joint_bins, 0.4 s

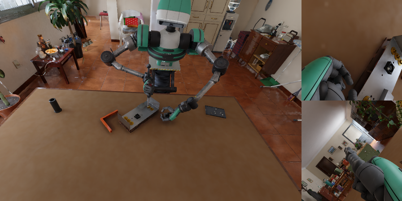R joints 48 60 -81 131 125 66 11, 490 -94 989, 69 71 9, 70 -70 13, 0, tips 66 94 80, 22 36 69, 5 32 58, -11 29 54, -27 36 68. L joints 86 28 -109 74 -37 36 -135, 515 -53 816, -47 -84 -25, -66 15 74, 2, tips 18 -35 106, 19 -59 108, 6 -44 74, -10 -41 66, -21 -39 60. Torso joints 229. Base. Camera 1157 -175 1515, -74 5 -68, 1 100 7

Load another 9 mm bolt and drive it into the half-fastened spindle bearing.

126 127 127 126 124 128 130 0 128 128 128 128 128 128 128 128 128 128 128 128 128 128 128 128 128 128 128 128 128 128 5 128 128 128 128 128 128 128 128 128 128 128 128 128 128 128 128 128 128 128
